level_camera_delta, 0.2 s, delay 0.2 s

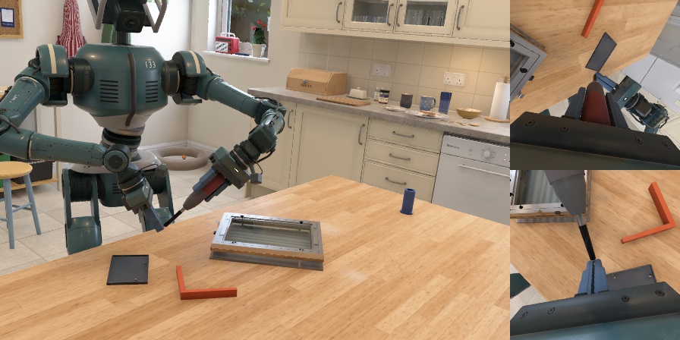R -216 517 1205, 49 87 7, 15 0 -99, 2. L -106 421 1220, -70 71 -10, -61 -66 -43, 35. Base. Camera 614, 2 28 96, 100 -7 0

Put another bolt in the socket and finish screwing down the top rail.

R500500501500500500499 L500499500499500500466
